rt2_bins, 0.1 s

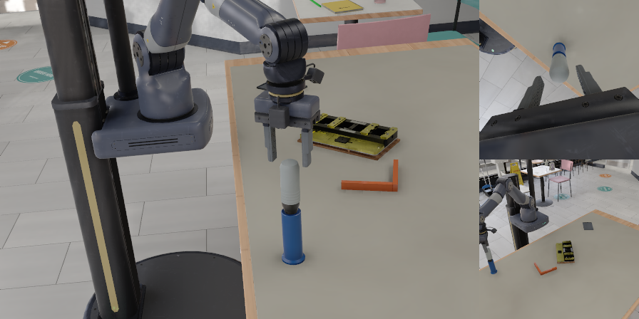R 332 -531 230, 0 0 -100, 86 -50 0, 60. Base. Camera 231 -1601 763, 1 90 -44, 100 -5 -8

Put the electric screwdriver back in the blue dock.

0 128 128 135 128 128 128 117 128 128 128
